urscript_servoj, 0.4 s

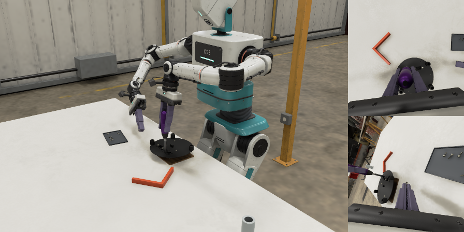R joints 50 70 -82 107 -55 29 -3, 426 -162 61, 24 77 -59, 14 -63 -76, 2. L joints 92 30 -94 113 -100 86 -94, 433 85 161, 18 1 -98, 5 -100 0, 33. Torso joints 358. Base. Camera 1081 1237 751, -48 -79 -38, -85 52 -2
servoj([0.8681, 1.2185, -1.4299, 1.8700, -0.9646, 0.5115, -0.0507]) # right
rq_move(251) # right
servoj([1.6088, 0.5200, -1.6359, 1.9667, -1.7426, 1.5022, -1.6372]) # left
rq_move(189) # left
set_torso([0.358])
set_base([0.000, 0.000, 0.0000])

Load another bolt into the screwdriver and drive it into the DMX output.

servoj([0.4272, 1.1824, -1.0763, 1.8770, -0.6251, 0.5054, -1.1121]) # right
rq_move(255) # right
servoj([1.6649, 0.4043, -1.5769, 1.9276, -1.6543, 1.5698, -1.5711]) # left
rq_move(209) # left
set_base([0.000, 0.000, 0.0004])
